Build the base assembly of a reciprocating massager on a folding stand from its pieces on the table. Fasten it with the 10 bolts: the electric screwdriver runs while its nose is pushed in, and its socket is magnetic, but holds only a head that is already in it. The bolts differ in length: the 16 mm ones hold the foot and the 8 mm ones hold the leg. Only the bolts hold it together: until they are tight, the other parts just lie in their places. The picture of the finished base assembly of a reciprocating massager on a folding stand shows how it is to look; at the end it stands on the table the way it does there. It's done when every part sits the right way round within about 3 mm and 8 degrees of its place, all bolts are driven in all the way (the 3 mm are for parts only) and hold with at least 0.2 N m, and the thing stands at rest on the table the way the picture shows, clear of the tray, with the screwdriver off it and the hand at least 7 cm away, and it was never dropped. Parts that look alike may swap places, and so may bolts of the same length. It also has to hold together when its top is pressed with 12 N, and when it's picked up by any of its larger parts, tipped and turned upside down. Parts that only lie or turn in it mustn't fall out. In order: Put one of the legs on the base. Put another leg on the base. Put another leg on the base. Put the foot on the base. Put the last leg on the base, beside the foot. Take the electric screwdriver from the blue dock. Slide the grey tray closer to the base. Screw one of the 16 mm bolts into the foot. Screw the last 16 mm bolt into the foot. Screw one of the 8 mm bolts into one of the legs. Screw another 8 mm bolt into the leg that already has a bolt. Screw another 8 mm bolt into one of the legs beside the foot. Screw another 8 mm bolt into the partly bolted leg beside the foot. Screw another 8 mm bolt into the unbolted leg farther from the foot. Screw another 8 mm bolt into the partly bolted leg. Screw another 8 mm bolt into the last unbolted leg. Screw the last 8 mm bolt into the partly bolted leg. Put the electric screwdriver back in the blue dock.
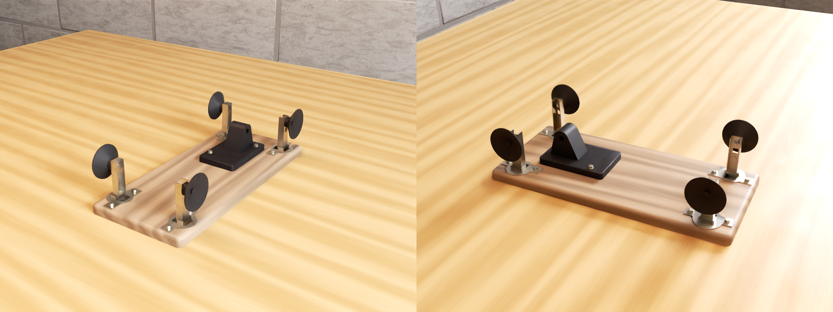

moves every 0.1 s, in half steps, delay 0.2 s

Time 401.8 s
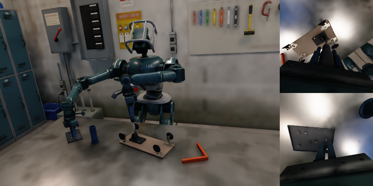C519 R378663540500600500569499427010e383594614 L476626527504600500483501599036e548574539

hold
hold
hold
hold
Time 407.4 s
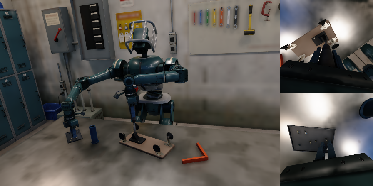C519 R378663541500600500569499427010e383594614 L478628527500600499483501598036e552575538

hold
hold
L502508499
hold
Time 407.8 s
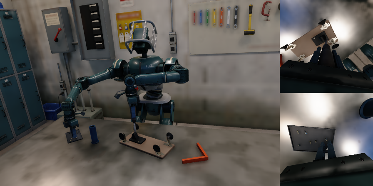C519 R378663540500600500569499427010e383594614 L478628527499600499483501598036e553575538

L500506500
hold
hold
L500508500
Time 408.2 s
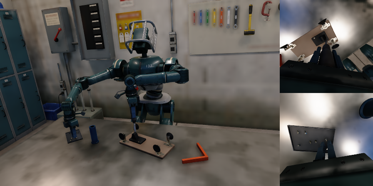C519 R378663540500600500569499427010e383594614 L478628527499600499482500598036e553576538

hold
hold
hold
hold
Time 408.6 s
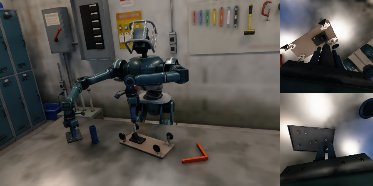C519 R378663540500600500569499427010e383594614 L478628527499600499483501598036e553576538

L500508500
hold
hold
L500510500
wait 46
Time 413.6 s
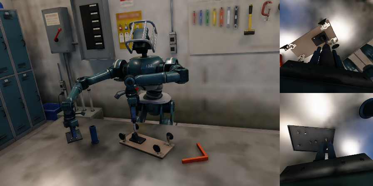C519 R378663541500600500569499427010e383594614 L478628527499600499483501598036e553576538

hold
hold
hold
R499502498 L503506497501500502500
R499506498 L509502495505500506500
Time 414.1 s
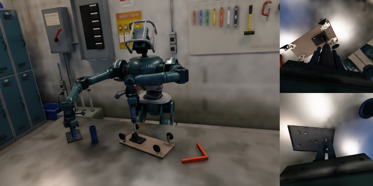C519 R378663541500600500569499427010e383594614 L478628527499600499483501598036e553576538

R500510497 L515500490511500512500
R502514499 L524502485514502519500
R500516500 L530504479518502524500
R500514500 L531506475521500527500
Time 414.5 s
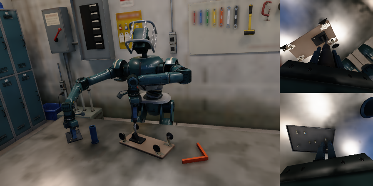C519 R378665540501600500569499427010e383595613 L481628524490599506483492598036e561578538

R499510498 L533510474522500528500
L531510478519500528500
R502502499 L527510482515500524500
L518506487510500515500
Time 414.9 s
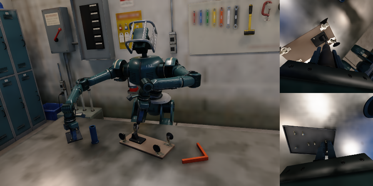C519 R378667540500600500569500427010e383596613 L488629520471594520486476596036e571584539

R500502500500500500490 L513500491508500509500
L510488494
L508476493
L508460491e506478500
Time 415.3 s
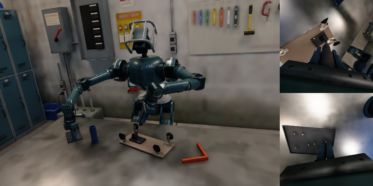C519 R378667540500600500569500427003e384596613 L492630517461588527489467594036e577589541

Re499494498 L512448489
L514438488499500498500
L509432489495500494500
L501432489490500485500
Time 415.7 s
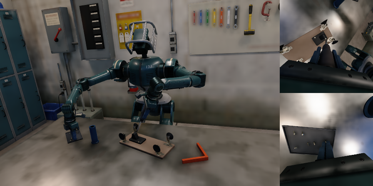C519 R378667540500600500569500427002e383596613 L494621515461588526489467594036e578585541

L490446485483500478500
L473474481478500469500
L463508482475500466500
L461544486477500467500
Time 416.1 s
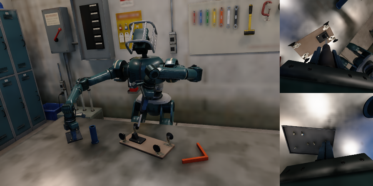C519 R378667540500600500569499427002e383595613 L493609512474595517486478597036e573576540

L471562491480500475500
L479560497487500482500
L486542505492500491500
L491522505496500495500
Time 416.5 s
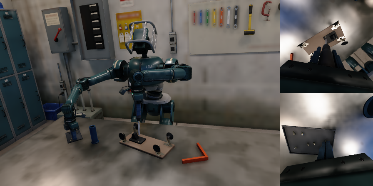C519 R378667540501600500569499427002e383595613 L486618509496600502483497599036e558572539

L495508504
hold
hold
L500498500
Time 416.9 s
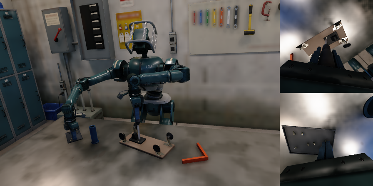C519 R378667540501600500569499427002e383595613 L484623510499600499483501599036e555574538

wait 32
R501496502 L497502500
R501488502 L493506498
R513478502497508497500 L492510497
R532470506493522492500 L495512497
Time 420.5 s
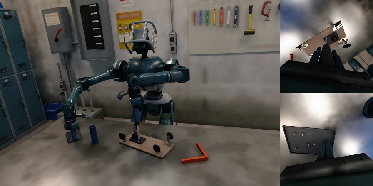C519 R378667540500600500569500427002e383595613 L484624510499600499483500599036e554574538

R556468512489540488500 L497510500
R578470516486556481500
R595476520486568475500
R602480522486574469500 L500500500
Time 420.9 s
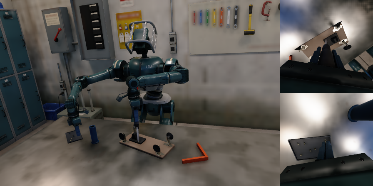C519 R390660542508599491545488411002e378592621 L483626510499600499483500599036e553576538

R602480519488574465500
R598480520491572463500
R599480522496570459500
R601482521497570454500
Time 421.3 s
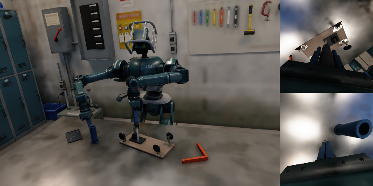C519 R409655546520595476494476403002e375593629 L483626510499600499483500599036e553576538

R598482518500566455500
R592482517501562456500
R571484515501550462500e498504513
R548486509502534472500
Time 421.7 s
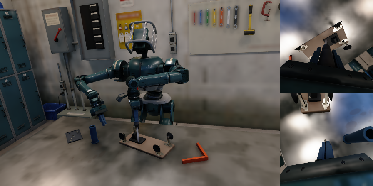C519 R430651551534585460441486420002e373595636 L483626510499600499483500599036e553576538

R527492506503518482500
hold
hold
hold
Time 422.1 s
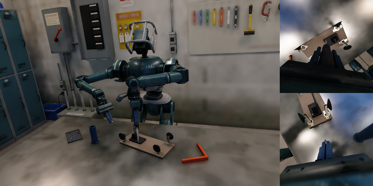C519 R440649553540579453424500435002e373596638 L483626510499600499483500599036e553576538

R500500500
R500500500500502500500
hold
hold
hold
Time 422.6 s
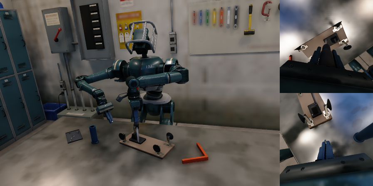C519 R440649553539579453423500436002e373596638 L483626510499600499483500599036e553576538

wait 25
L502498499
hold
L502498499
L502500499
L500502500
L500504500
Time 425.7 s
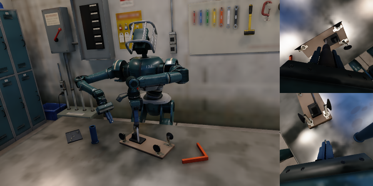C519 R439649553539579453423500436002e373596638 L483627509499600499483500599036e553576538

L500506500
L500508500
L500508500
L500510500
L502510499
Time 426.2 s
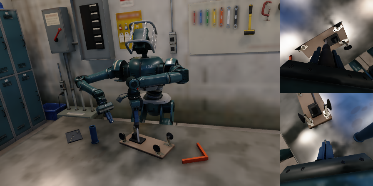C519 R440649553539579453423500436002e373596638 L483627509499600499483501599036e553576538

L502510499
L502510499
L502510499
hold
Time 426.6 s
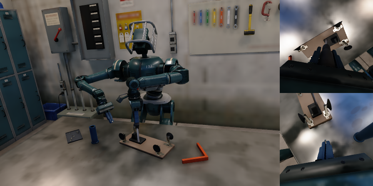C519 R440649553539579453423500436002e373596638 L483628509499600500483500599036e553576538

hold
hold
hold
hold
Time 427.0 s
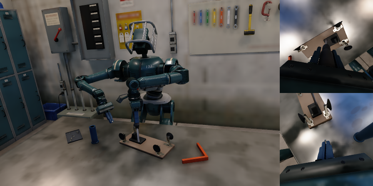C519 R440649553539579453423500436002e373596638 L483628509499600500483500599036e553577538

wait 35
L503506497500500500500
L508502493504500505500
L514498485509500508500
L521498476516500512500
L526500469521500518500
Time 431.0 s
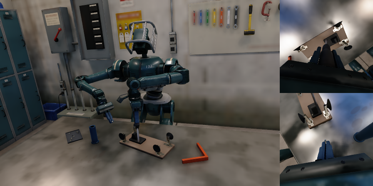C519 R439649553539579453423500436002e373597638 L484627509496600502483497599036e555577538

L528502468523500520500
L526506469523500520500
L523508469524500519500
L520508472523500517500
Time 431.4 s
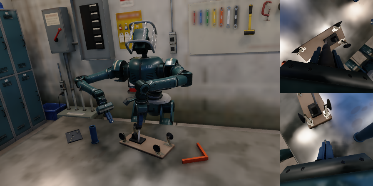C519 R440649553539579453423500436002e373597638 L488628503483597518485480597036e558581538

L515508481515500514500
L511502488509500511500
L508490491
R500500500 L505478493503500500500
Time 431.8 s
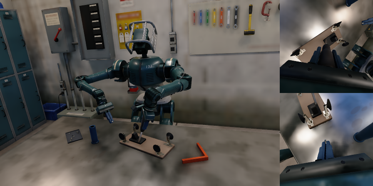C519 R439649552539579453423500436002e373596638 L493631497471590533489462592036e557586538

L508460491
L508446491500498500500
L498436501502496499500
L485434516504492499500
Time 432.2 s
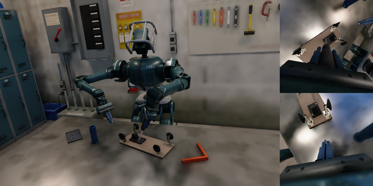C519 R439649552539579453423500436002e373596638 L495626495469588536489460591036e555584538

L464444535509486498500
L446456553514480495500
L433474567516476494500e500490500
L429486573516474494500
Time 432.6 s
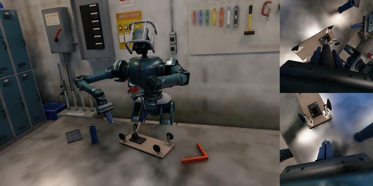C519 R440649552539579453423500436002e373596638 L491613498468587536483457589036e554578538

L427498575517472493500
L429506573517472493500
L429510573519474494500
L431512574519476494500
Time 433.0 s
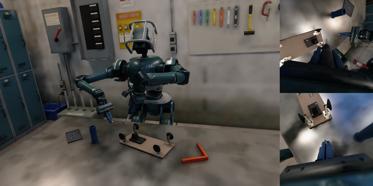C519 R440649553539579453423500436002e373596638 L476609514465584540464448577036e553578538

L438516565516480494500
L450518552512484495500
L470516532506490498500
L488512516
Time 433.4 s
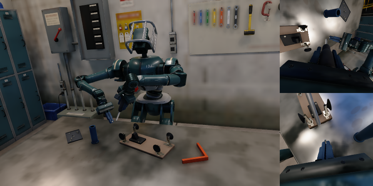C519 R439649553539579453423500436002e373596638 L461613529461581544448441562036e549580538

L497504505
L500500500
hold
hold
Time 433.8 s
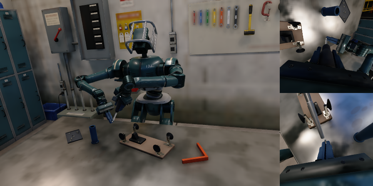C519 R440649552539579453423500436002e373596638 L456615534460580545445440558036e547582538

L500498500502500499500
hold
hold
hold
hold
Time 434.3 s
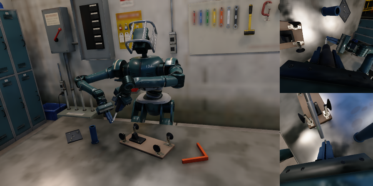C519 R439649552539579453423500436002e373596638 L456615534461580545444440558036e547582538

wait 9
L496502498
L490506498
L490508501
R500498500 L494506502
L498504501
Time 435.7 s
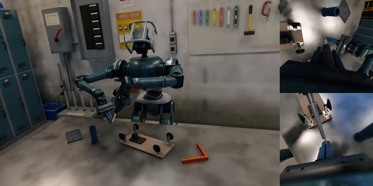C519 R439649552539579453423500436002e373596638 L455617534461580545445440558036e546582538

L500502503
L500502503
hold
L500500500
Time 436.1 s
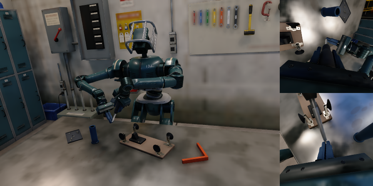C519 R440649552539579453423500436002e373596638 L454618535461580545445440558036e545583538

L498502501
L500502503
L500500503497506505500
L501500502489522515500
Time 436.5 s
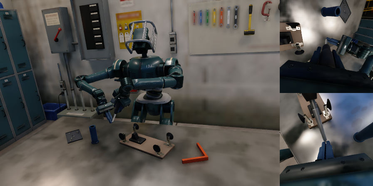C519 R439649553539579453423500436002e373596638 L454618535461580545444440558036e545583538

L498500501481542524500
L498500501471562534500
L500498503463574543500
L500498503460580546500
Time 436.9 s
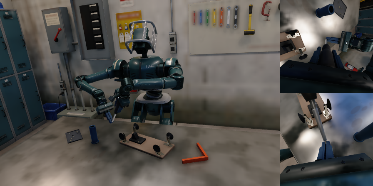C519 R439649553539579453423500436002e373596638 L454618535461580545468442575036e545584538

L500500503463576543500
L498500501469566538500
L500498500477550528500
L500498500486526515500
